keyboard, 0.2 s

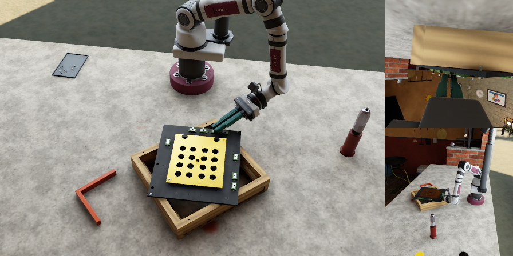R 79 878 816, -82 30 -49, 51 -1 -86, 6. Camera 966, 0 73 68, 100 0 0

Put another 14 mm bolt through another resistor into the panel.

> z15
